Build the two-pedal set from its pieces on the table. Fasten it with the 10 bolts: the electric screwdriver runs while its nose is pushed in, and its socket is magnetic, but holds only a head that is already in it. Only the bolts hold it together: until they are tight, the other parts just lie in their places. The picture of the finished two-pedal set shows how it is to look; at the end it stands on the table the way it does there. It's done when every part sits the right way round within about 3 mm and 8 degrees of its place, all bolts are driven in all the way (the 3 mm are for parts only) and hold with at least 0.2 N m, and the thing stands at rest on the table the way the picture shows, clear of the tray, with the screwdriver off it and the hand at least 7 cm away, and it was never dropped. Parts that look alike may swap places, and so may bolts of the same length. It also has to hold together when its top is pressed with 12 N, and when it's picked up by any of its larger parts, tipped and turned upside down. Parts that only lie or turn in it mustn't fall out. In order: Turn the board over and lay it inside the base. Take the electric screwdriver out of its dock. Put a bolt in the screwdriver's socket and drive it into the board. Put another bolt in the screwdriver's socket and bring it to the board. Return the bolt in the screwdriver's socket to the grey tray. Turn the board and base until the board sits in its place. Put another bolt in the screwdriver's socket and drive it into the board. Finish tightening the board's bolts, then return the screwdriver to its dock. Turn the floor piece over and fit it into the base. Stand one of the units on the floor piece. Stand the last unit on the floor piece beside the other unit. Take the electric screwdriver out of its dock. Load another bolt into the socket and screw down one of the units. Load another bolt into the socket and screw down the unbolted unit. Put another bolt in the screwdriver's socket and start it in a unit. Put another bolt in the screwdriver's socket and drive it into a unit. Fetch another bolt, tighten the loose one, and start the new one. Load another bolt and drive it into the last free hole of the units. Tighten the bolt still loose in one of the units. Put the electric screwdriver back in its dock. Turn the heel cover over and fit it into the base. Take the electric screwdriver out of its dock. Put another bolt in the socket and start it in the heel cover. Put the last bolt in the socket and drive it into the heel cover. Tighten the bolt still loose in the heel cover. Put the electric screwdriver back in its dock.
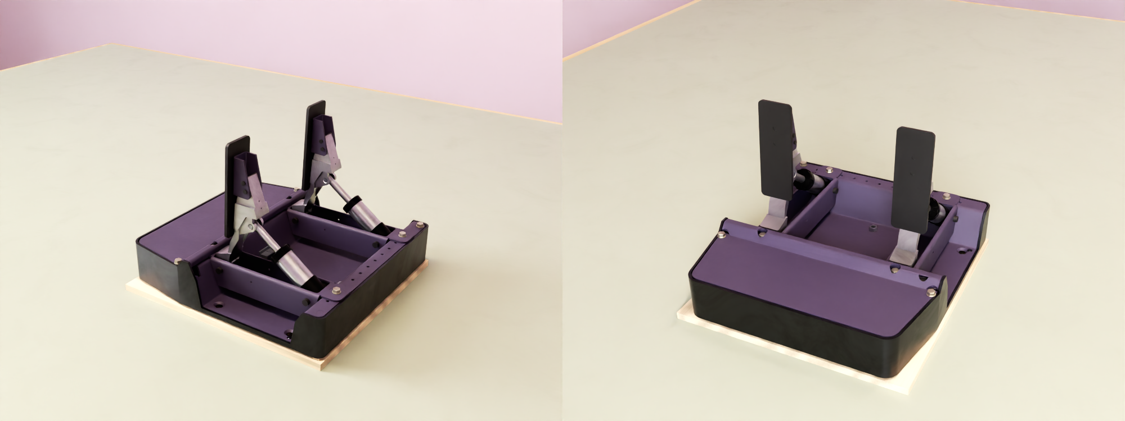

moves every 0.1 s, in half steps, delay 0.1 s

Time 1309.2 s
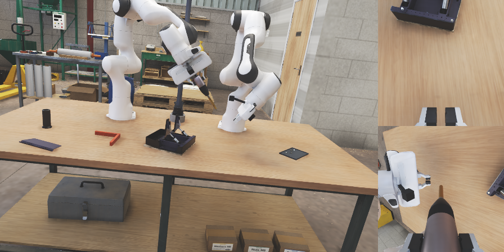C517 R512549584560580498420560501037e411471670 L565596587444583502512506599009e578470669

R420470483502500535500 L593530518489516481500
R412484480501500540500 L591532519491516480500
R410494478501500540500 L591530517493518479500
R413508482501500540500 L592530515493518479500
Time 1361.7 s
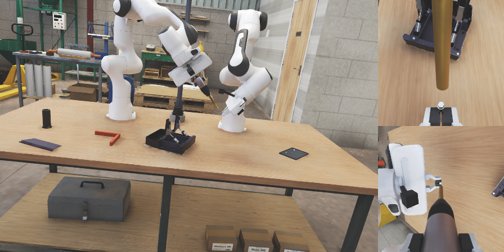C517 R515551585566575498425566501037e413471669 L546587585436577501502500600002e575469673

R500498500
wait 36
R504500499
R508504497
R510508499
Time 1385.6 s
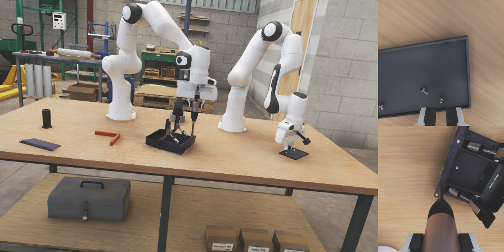C517 R512582591500600498400500502037e428478657 L640627595500600500418500443011e617484655

L500500500500506500500
L500500500
hold
hold
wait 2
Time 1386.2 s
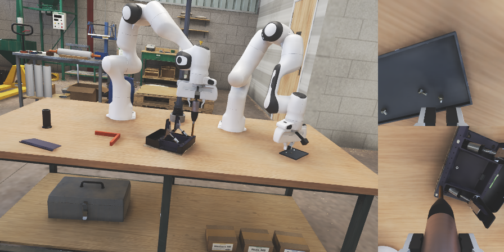C517 R512582591500600498400500502037e428478657 L639627595500600500411500455011e618484655

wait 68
R500500500
hold
R498500501
R498500501
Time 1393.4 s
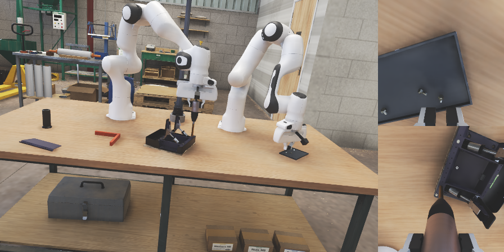C517 R512583591500600498400500502037e428478657 L639627595500600500411500454011e618484655

R499500498
R500502500
hold
R500500500
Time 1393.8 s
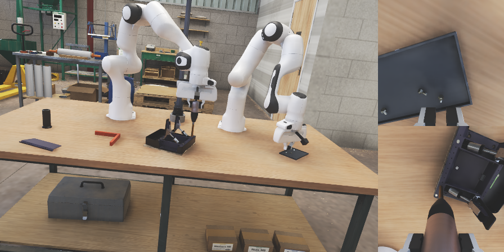C517 R512583591500600498400500502037e428478657 L639627595500600500411500454011e618484655

hold
hold
hold
hold
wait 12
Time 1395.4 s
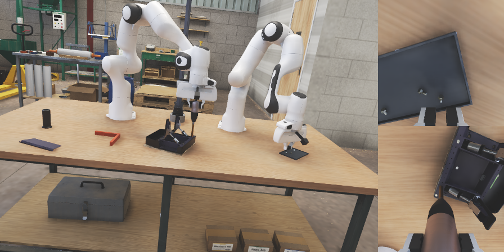C517 R512583591500600498400500502037e428478657 L639627595500600500411500454011e618484655

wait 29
R500502500
hold
R500506500
hold
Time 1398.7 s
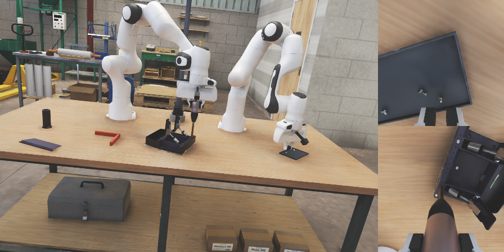C517 R512583591500600498400500502037e428478657 L639627595500600500411500454011e618484655

R500508500
R500508500
R498508501
R498508501
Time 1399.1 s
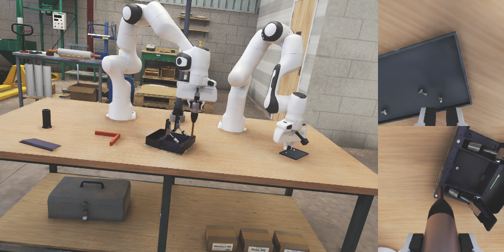C517 R512584591500600498400500502037e428479656 L639627595500600500411500454011e618484655

hold
hold
hold
hold
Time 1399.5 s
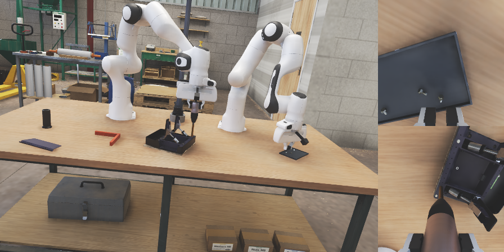C517 R512584591500600498400500502037e428479656 L639627595500600500411500454011e618484655

hold
R500506500
hold
hold
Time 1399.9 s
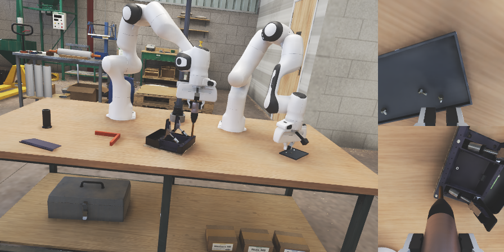C517 R512584591500600498400500502037e428479656 L639627595500600500411500454011e618484655

R498502501
R498500501
R498498501
R500500500
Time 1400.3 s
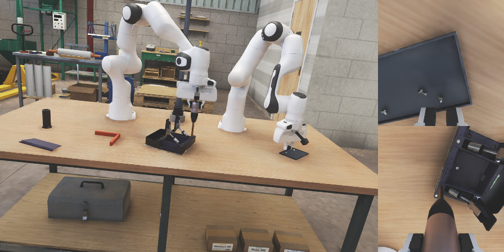C517 R512584591500600498400500502037e428478657 L639627595500600500411500454011e618484655

hold
hold
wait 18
L500504500500502500500
L500510500500504500500
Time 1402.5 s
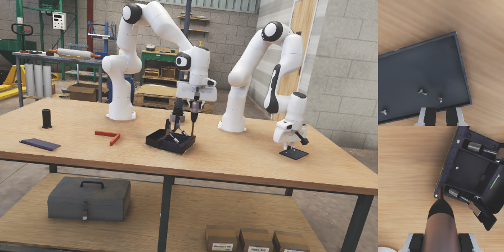C517 R512584591500600498400500502037e428478657 L639627595500600500411500454011e618484655

L501514502500506500500
L501516502500508500500
L500516500
L499514498499504498500
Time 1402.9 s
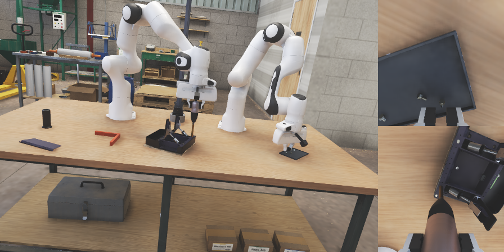C517 R512584591500600498400500502037e428478657 L639630596500600500409500458011e620485654

L499510498
L498508501
L501506502
L500504500
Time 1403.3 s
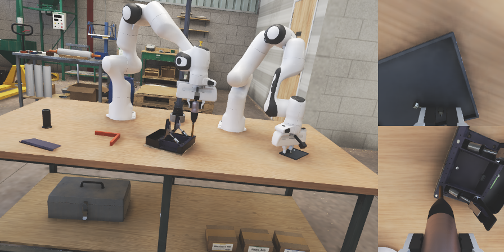C517 R512584591500600498400500502037e428478657 L639632596501600500408501460011e621487652

hold
L499500498
hold
L500500500500500500497
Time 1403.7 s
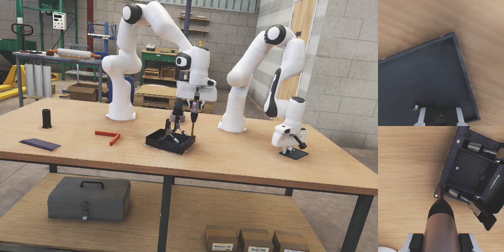C517 R512584591500600498400500502037e428478657 L639633595501600500408500460011e621487652

L501500502500500500506
hold
L500500500500500500506
hold
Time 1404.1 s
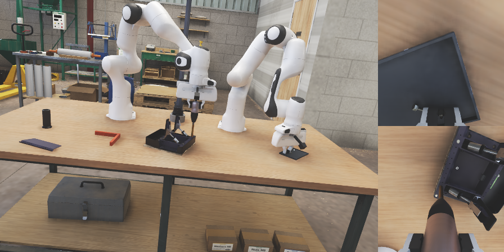C517 R512584591500600498400500502037e428478657 L639633595501600500408500460007e621487652

hold
hold
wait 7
L499500498500498500500
L501500497500494500500
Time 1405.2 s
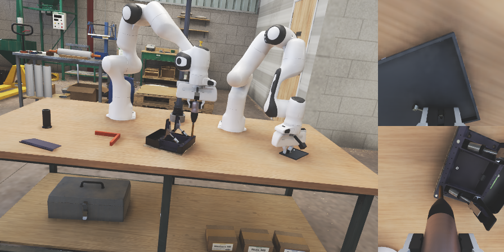C517 R512584591500600498400500502037e428478657 L639633595501600500408500460007e621487652

L501500497500488500500
L502500495500480500500
L504500492500474500500
L506500492500474500500
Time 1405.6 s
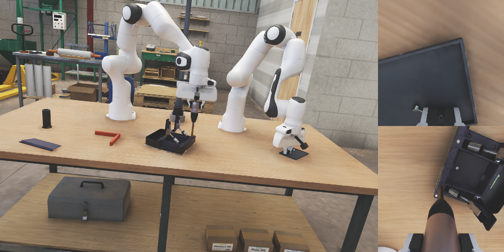C517 R512584591500600498400500502037e428478657 L640633594501600500414500449007e621487651

L504500492500478500500
L501500496500486500500
hold
L501500502500498500500
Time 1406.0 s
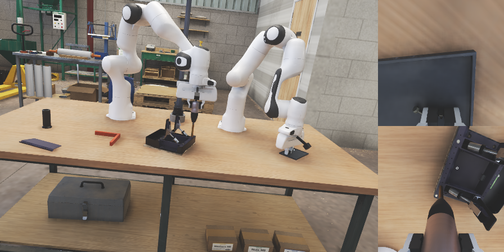C517 R512584591500600498400500502037e428478657 L640633593500600500422500438007e620488650

L501500502500498500514
L500500500500500500504
hold
L502500499500500500497
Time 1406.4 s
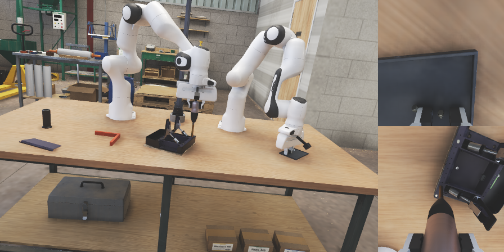C517 R512584591500600498400500502037e428478657 L640633593500600500422500438021e620488650

hold
hold
L500500500500500500497
hold
hold
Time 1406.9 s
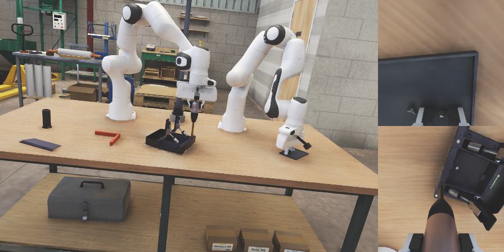C517 R512584591500600498400500502037e428478657 L640633593500600500422500437015e620488650

hold
hold
L498500501
L497500503
L496498506
